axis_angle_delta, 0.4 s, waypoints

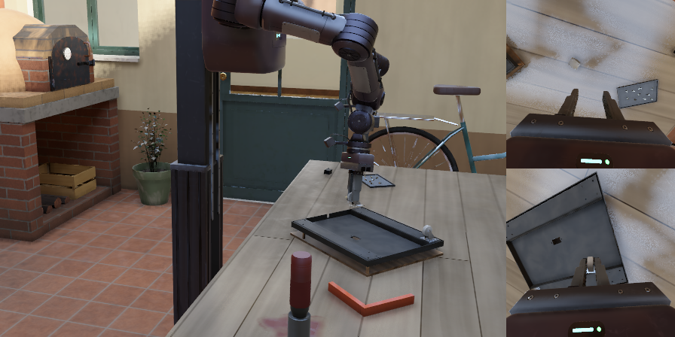R 367 -40 862, -2 -23 -97, -54 82 -18, 15. L 356 293 921, 0 0 -100, -18 98 0, 46. Base. Camera 531 -1649 1367, -26 93 -26, 96 28 1

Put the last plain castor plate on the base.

right position: 1.2 6.1 -0.9; rotation: 0.36 0.45 0.81 16.1; gripper: 0.0
left position: 0.0 0.0 0.0
base: 0.0 0.0 0.0
